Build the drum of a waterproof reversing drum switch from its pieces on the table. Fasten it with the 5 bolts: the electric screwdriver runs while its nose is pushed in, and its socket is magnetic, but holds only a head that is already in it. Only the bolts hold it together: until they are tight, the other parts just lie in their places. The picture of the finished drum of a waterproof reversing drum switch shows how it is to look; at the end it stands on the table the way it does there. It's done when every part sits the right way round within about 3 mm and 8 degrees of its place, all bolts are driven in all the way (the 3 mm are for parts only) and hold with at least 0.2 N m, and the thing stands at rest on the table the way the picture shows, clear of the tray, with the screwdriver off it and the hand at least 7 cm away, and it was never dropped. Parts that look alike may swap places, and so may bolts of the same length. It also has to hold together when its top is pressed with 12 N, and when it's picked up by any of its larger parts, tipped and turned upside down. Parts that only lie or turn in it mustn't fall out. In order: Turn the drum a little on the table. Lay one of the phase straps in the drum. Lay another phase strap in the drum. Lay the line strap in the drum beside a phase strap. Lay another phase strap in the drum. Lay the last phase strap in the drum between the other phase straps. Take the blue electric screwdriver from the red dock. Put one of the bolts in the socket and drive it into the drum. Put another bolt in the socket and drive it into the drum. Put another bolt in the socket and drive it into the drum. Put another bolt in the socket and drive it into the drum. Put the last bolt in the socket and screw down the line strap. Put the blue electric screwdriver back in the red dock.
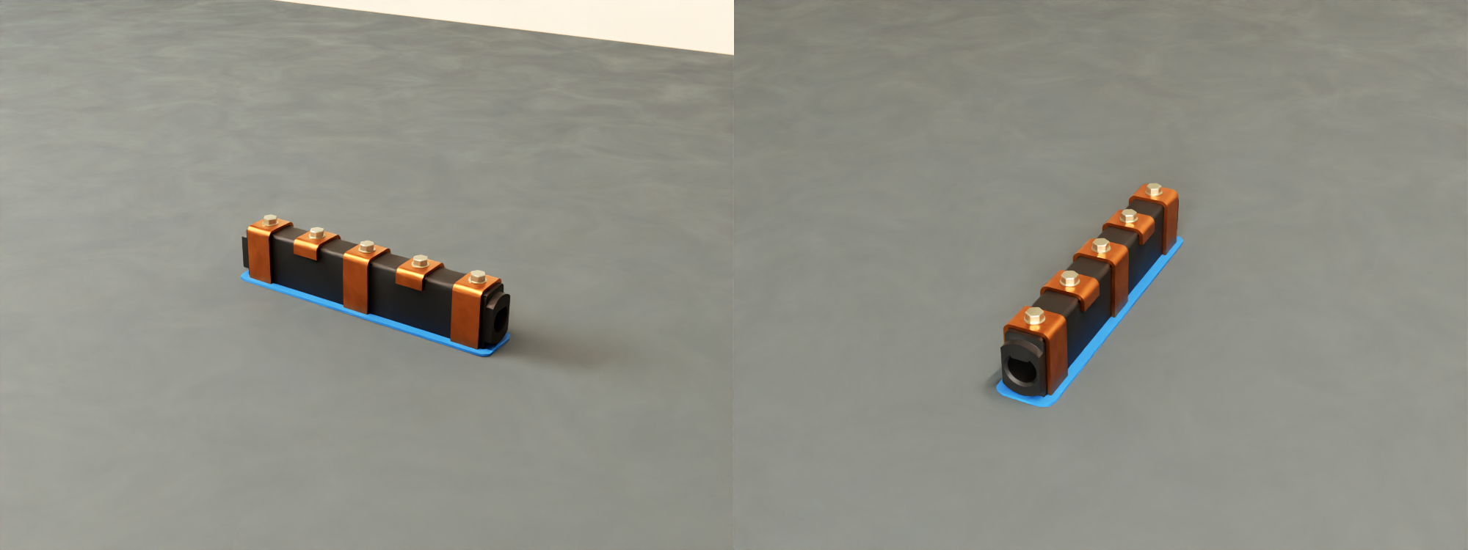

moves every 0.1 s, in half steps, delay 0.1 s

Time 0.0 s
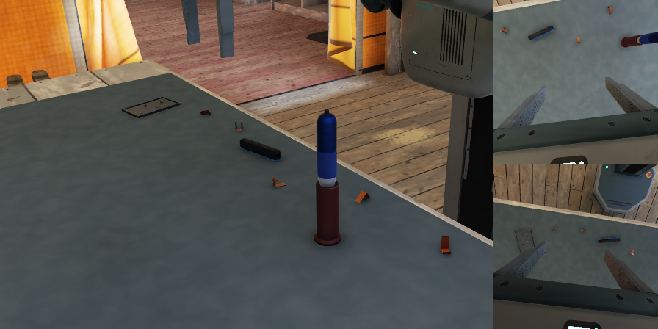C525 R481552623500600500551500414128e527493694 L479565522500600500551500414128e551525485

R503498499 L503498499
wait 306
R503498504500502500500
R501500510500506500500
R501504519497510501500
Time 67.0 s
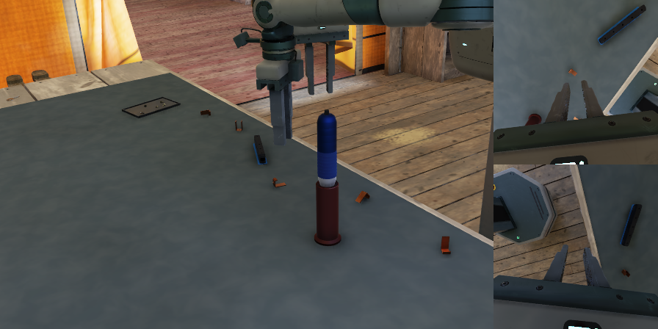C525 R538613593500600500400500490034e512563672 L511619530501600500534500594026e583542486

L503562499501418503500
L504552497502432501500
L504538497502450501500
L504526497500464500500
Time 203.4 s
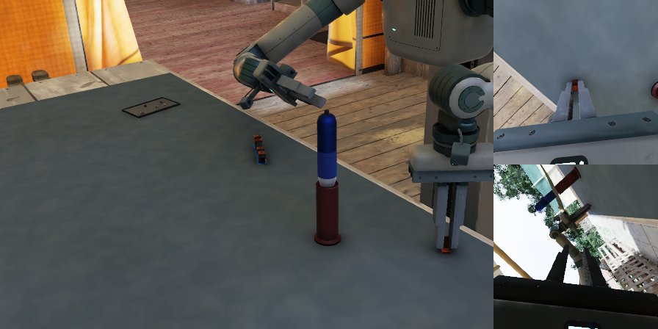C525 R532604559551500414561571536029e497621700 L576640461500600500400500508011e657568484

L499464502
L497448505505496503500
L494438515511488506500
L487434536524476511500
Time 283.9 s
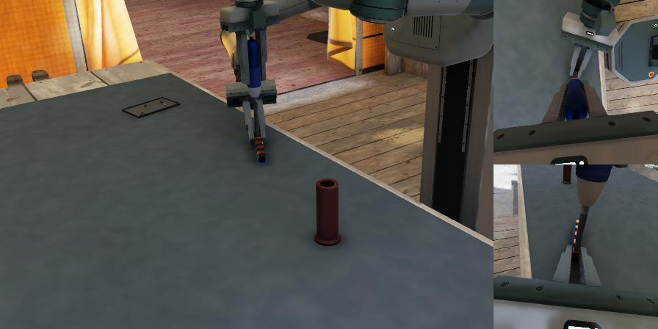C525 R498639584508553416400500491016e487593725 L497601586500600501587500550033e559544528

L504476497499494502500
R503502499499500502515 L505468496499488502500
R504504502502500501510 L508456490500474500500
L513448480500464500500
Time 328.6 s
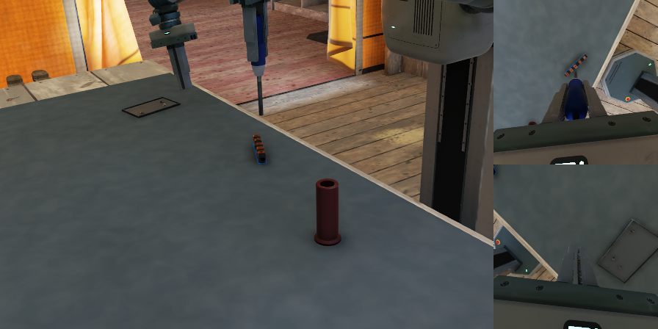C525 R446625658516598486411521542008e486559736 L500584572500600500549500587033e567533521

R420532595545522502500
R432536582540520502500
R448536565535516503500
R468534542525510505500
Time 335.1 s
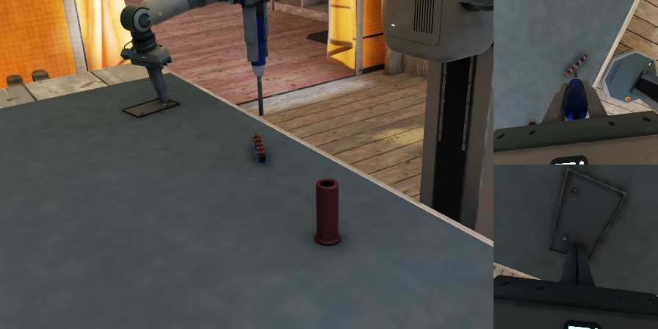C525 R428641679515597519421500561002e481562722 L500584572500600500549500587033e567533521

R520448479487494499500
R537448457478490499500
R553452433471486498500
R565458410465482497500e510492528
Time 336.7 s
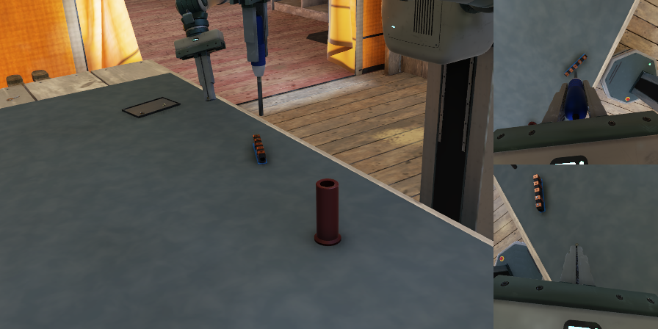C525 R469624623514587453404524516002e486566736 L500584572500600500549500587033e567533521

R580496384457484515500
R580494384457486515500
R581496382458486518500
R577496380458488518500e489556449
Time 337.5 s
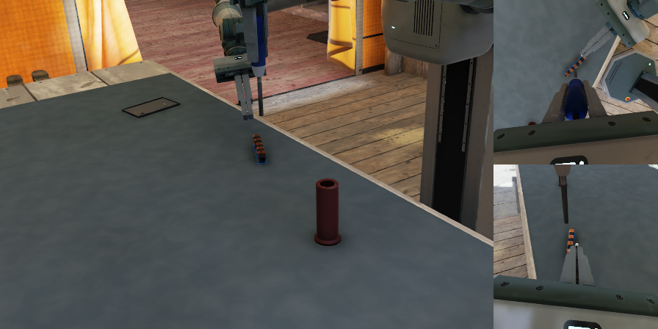C525 R494624584510559420401507492002e484582723 L500584572500600500549500587033e567534521

R522502448484498509500
R512500470490500506500
hold
hold
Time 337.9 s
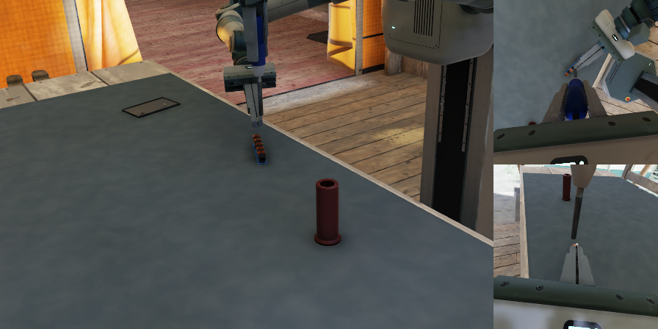C525 R499625574509550414401500490002e485590717 L500584572500600500549500587033e567533521

hold
R503498499
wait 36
L503496499499504502500
L499498502499518502500
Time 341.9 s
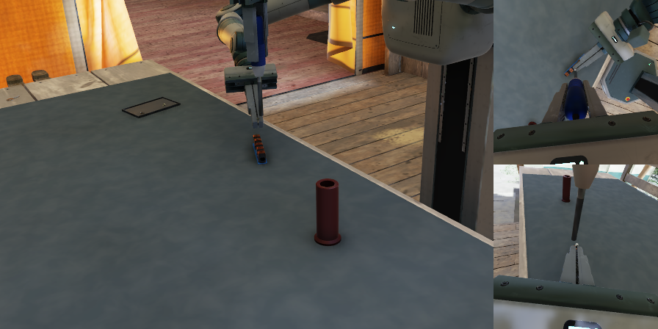C525 R499625574509550414401499490002e485591717 L500584572500600500549500587033e567533521

L494500503500536500500
L493502505500548500500
L493502505500550500500
R503496499 L498504504500534500500
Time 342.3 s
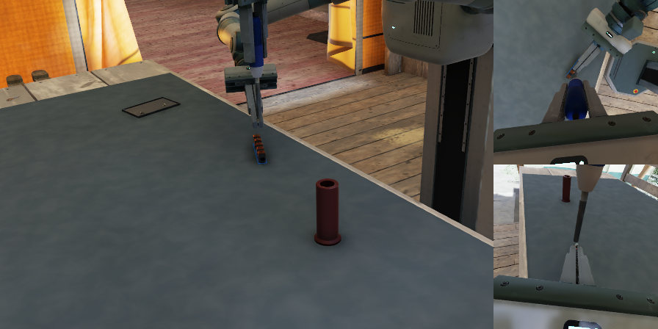C525 R499625574509550414401499490002e485591717 L499585573500600500568500573033e565535522

L501504503502518501500
L502502501
L501500498
hold
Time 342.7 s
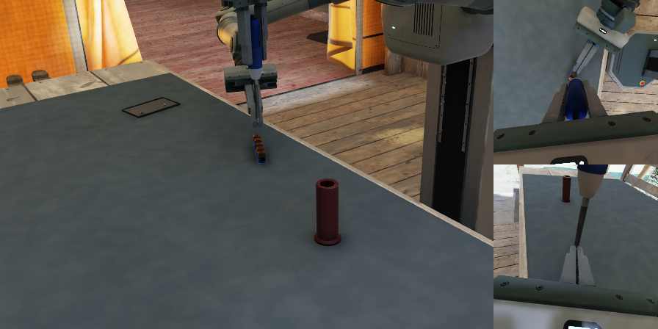C525 R499624574509550414401499490002e485591716 L498586573500600501574500568033e565536522

L504498497
L505498498
L507498499500498500500
L506500501498490499500
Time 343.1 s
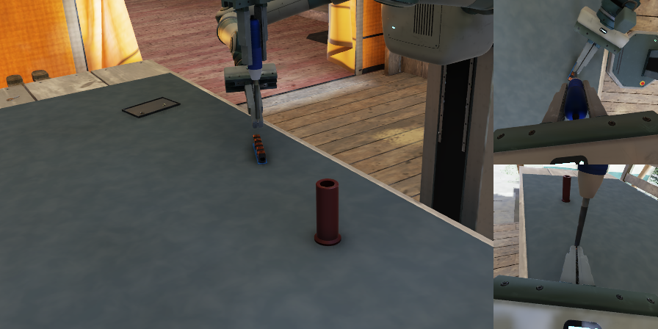C525 R499624574509550414401499490002e485591716 L498586573499600501574500568033e565536522

L505500503498480499500
L501498503498474499500
hold
L501496498500518500500
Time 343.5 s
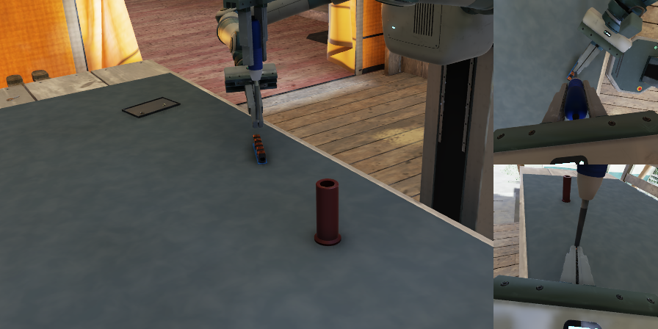C525 R499624574509550414401499489002e485590716 L498586573499600500566500575033e565536522

L504498497500554500500
L504498497500558500500
L504498497500534500500
L503498499500490500500e499496502
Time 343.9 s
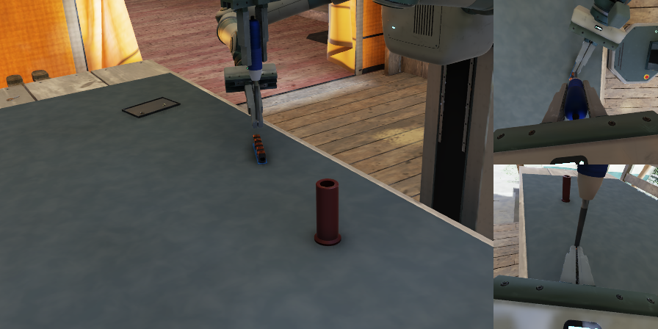C525 R499624574509550414401499490002e485591716 L498586573500600500581500558033e565537522

L504498500500460500500
L504498500500460500500
hold
L503498499
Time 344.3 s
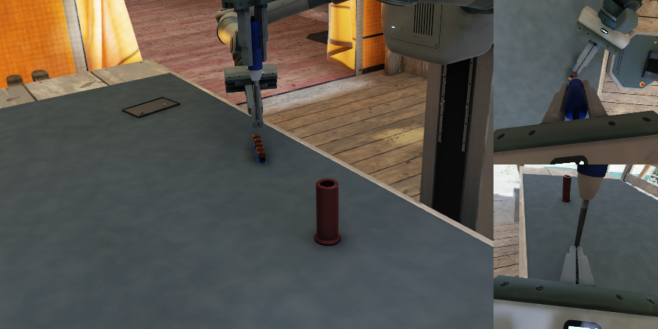C525 R499625574509550414401499490002e485590716 L498587573499600500571500570033e565536522

hold
hold
hold
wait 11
R503498499500500500524
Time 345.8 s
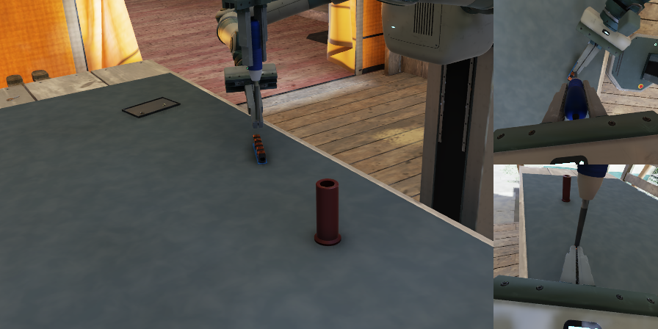C525 R499625574509550414401499490002e485590716 L498587573500600501570500571033e565535522

hold
hold
hold
hold
hold
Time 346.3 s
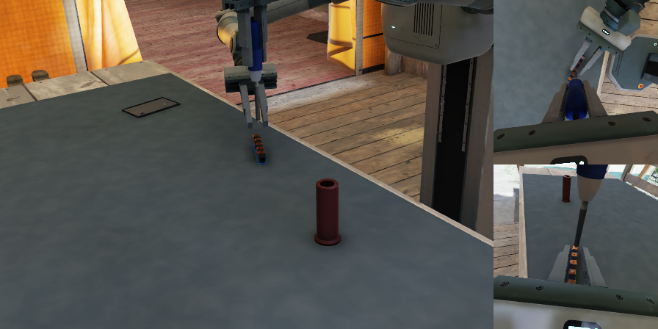C525 R499624574509550414401499490026e485590716 L498587573500600500570500571033e565536522

R504498502
R501494510
R500488521
R498482529
R500482534e502476530
R500492534 L504508500
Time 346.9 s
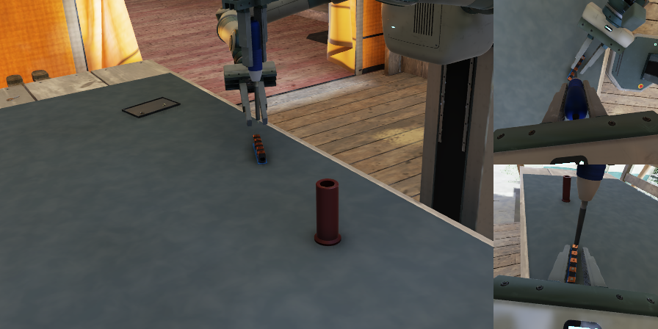C525 R498623577509550414401499490026e485588721 L498587573500600501570500571033e565536522

R501506532502500501500 L504522500
R499524527504500500500 L504542500
R499538522506498501500 L504552500
R499542513 L505550498
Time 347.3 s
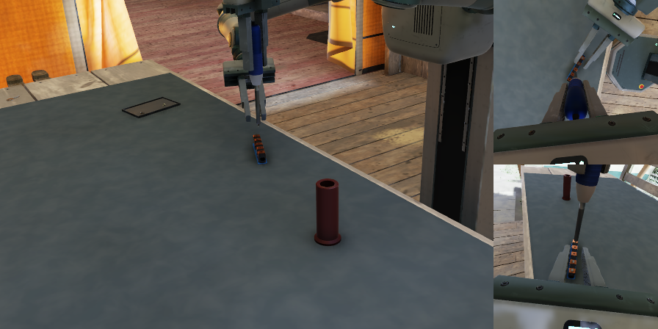C525 R498624582508551414401499490026e486587725 L498591573500600500570500571033e565539521

R500536504504500500500 L507540499
R503522499 L504522500
hold
R503500499
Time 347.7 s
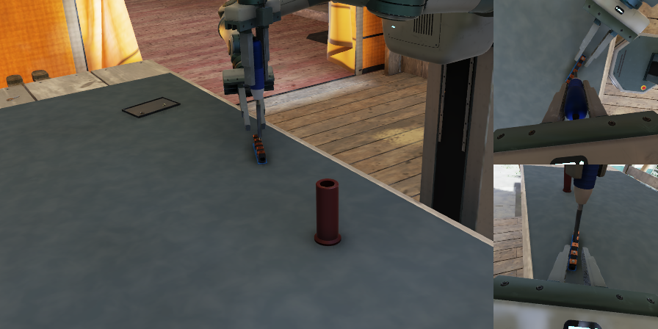C525 R497630584509553416401500489026e487589725 L499598573500600500570500571033e565542520

hold
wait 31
R504502497
R506508494 L500498500
R507516488 L497500501
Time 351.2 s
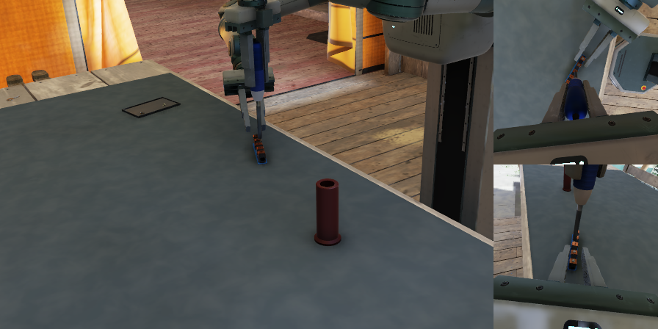C525 R497631583509553416401500490026e487589725 L499599573500600500570500571033e565542520

R506522485 L497502501
R505524482 L500502500
R505526482 L502502501
R505524482 L503500499
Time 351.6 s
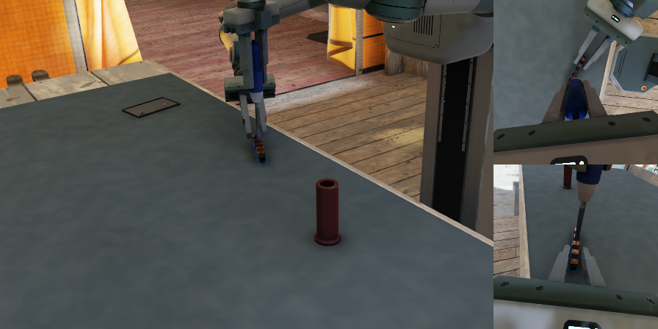C525 R498635581509553416401500489026e487593722 L498600573500600500570500571033e565543520

R504522484e498510478
R505518487 L504498497
R505510491 L505498498
R505504496 L506498501
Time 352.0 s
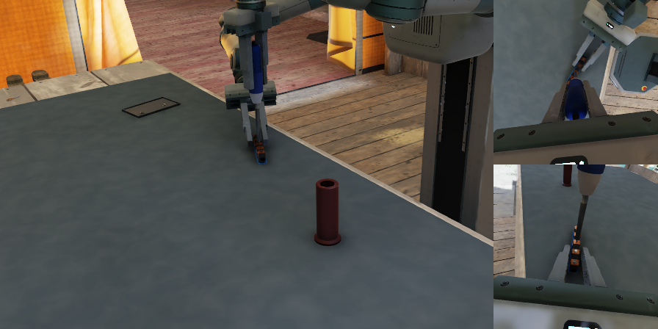C525 R498638578509553416401500490026e487594720 L498600573500600500570500571033e565543520

L505496503
L503498504
L499498502
hold
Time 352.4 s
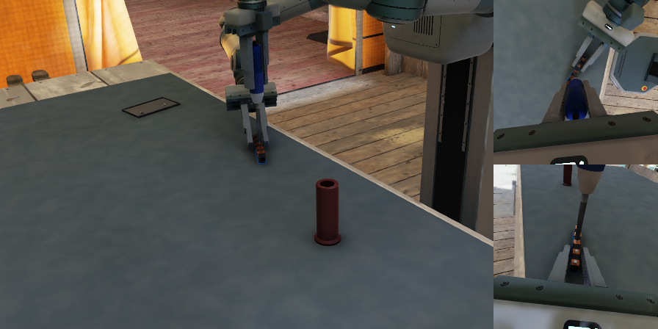C525 R498639578509553416401500490026e487594719 L498600573500600500570500571033e565543520

L499500497
hold
L503500499
L504502500
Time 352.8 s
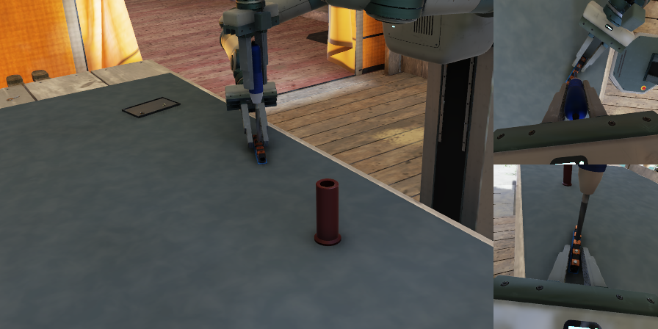C525 R498639578509553416401500490026e487594719 L498600573500600501570499571033e565543521

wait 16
L503500499
L504498497
hold
L501498498
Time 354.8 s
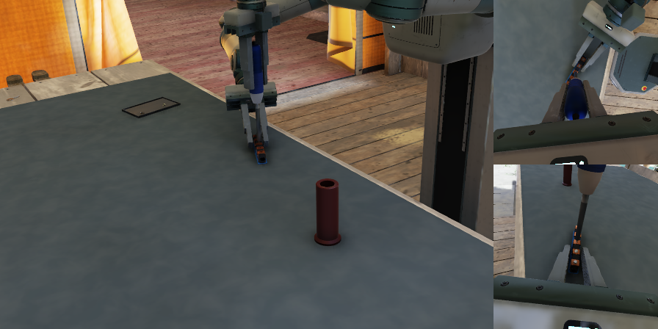C525 R498639578509553416401500490026e487594719 L498600573500600501570500571033e565543520

L499498497
hold
hold
hold
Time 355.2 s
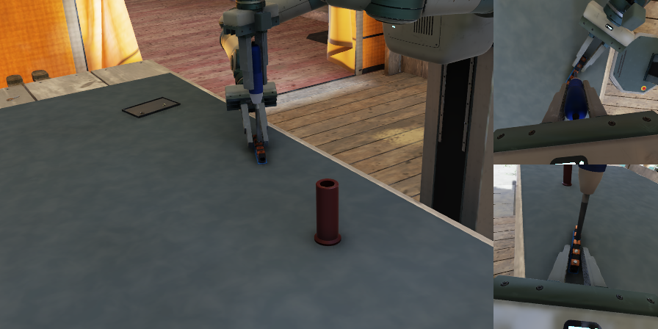C525 R498639578509553416401500490026e487594719 L498600573500600501570499571033e565543520

L504498502
L505498503
hold
L506498501
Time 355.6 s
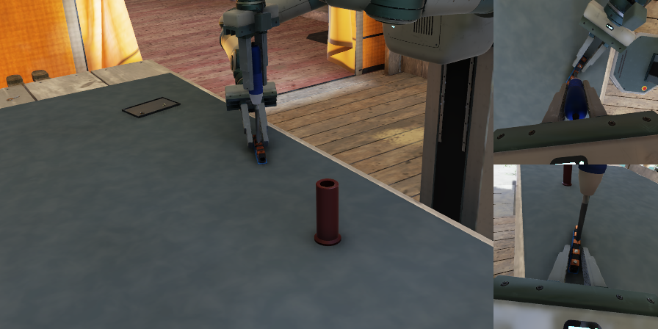C525 R498639578509553416401500490026e487594719 L498601573500600500570500571033e565544520

hold
hold
hold
hold
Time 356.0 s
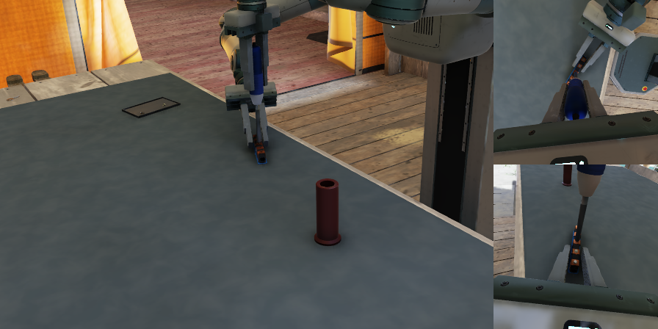C525 R498639578509553416401500490026e487594719 L498601573499600500570500571033e565544520

hold
hold
hold
hold
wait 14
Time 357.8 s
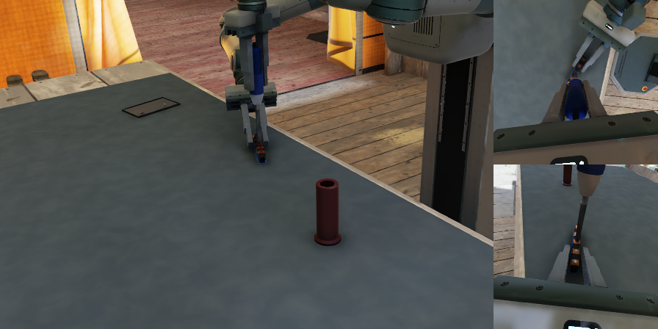C525 R498639578509553416401500490026e487594719 L498601573499600500570500571033e565544520

hold
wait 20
R503498499500500500495 L503496499
L503498499
R503498499500500500497 L502500496
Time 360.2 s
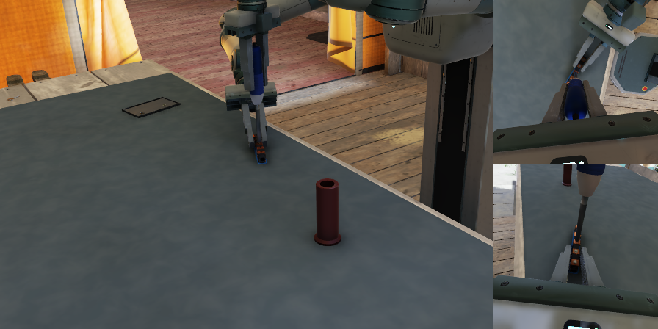C525 R498639578509553416401500490021e487594719 L498601573499600500570500571033e565544520

hold
R503498499500500500493 L503498499
L502498501
L503498504
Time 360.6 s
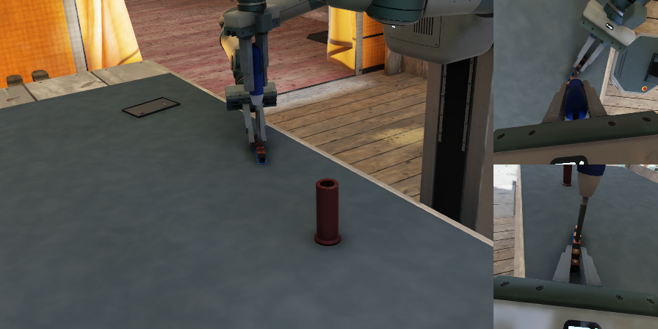C525 R498639578509553416401500490016e487594719 L498601573500600500570500571033e565544520

L502498505
L502498505
L502498505
R503500499 L504498502
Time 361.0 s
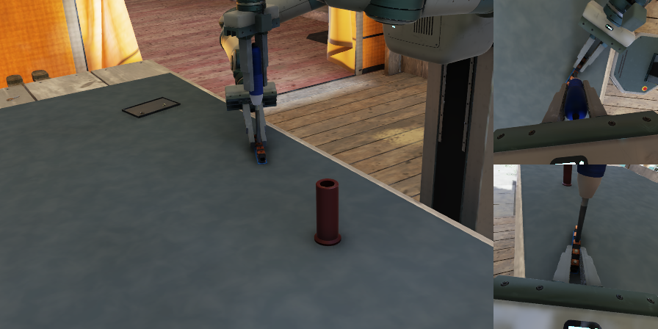C525 R498639578509553416401500490016e487594719 L498601574500600500570500571033e565544521

L503500499
L504502497
L504504497
L504506497
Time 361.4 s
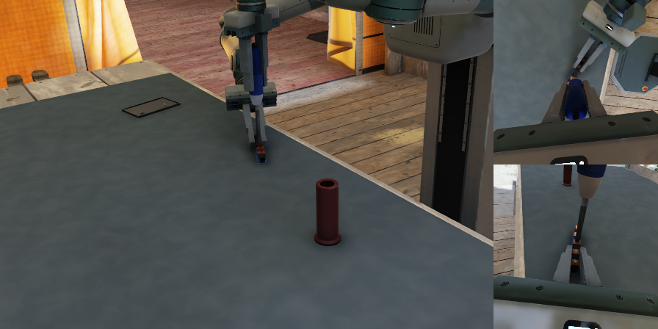C525 R498639578509553416401500489016e487594719 L498601574499600500570500571033e565544521

L504508497
L502508496
L502510496
hold
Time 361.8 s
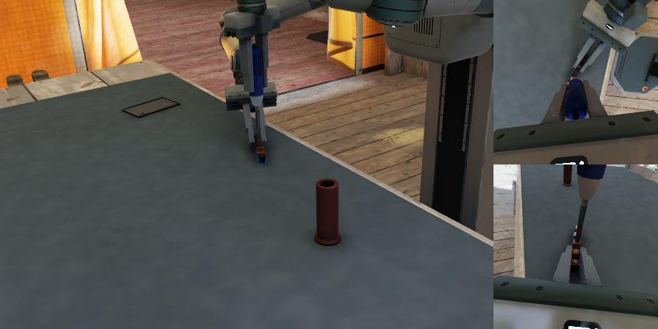C525 R498639578509553416401500489016e487594719 L498602573499600501570500571033e565544520

L503510499
L504508502
L504510502
hold
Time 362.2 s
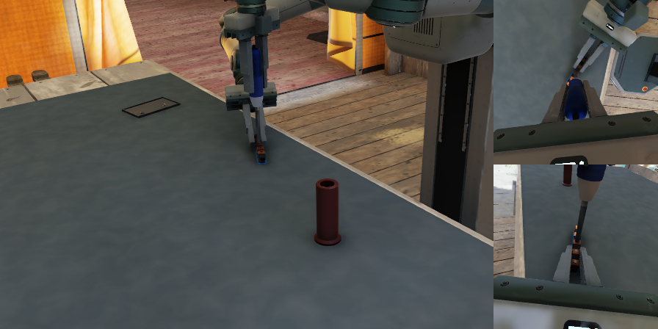C525 R498639578509553416401500489016e487594719 L498602574499600500570500571033e565545520

L503510499
hold
hold
hold
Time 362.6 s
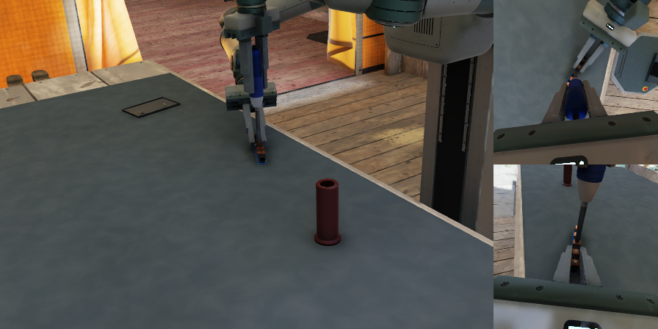C525 R498639578509553416401500489016e487594719 L498603574500600500570500571033e565545520

hold
hold
hold
hold
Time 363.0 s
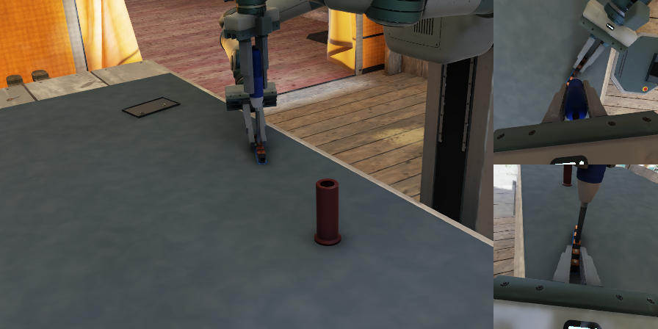C525 R498639578509553416401500489016e487594719 L498603574500600500570500571033e565545520

hold
hold
hold
hold
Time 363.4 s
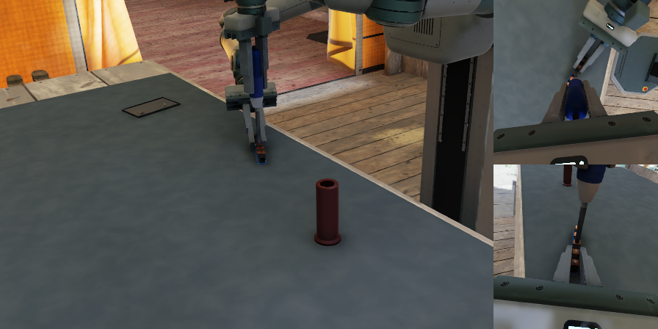C525 R498639578509553416401500489016e487594719 L498603574500600500570500571033e565545520

hold
hold
hold
hold
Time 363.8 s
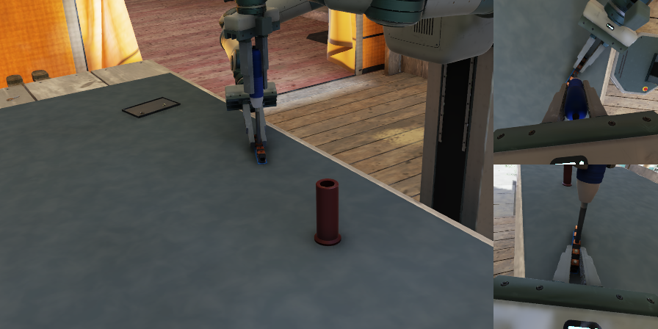C525 R498639578509553416401500489016e487594719 L498603574500600500570500571033e565545520

hold
hold
hold
hold
